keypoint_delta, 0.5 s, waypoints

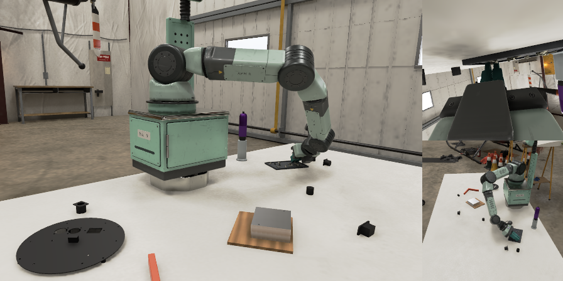R 357 310 1247, -16 54 83, -98 0 -19, 6. Camera 1091, 0 19 98, 100 -2 0

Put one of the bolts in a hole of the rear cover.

R539452339522535472534535480
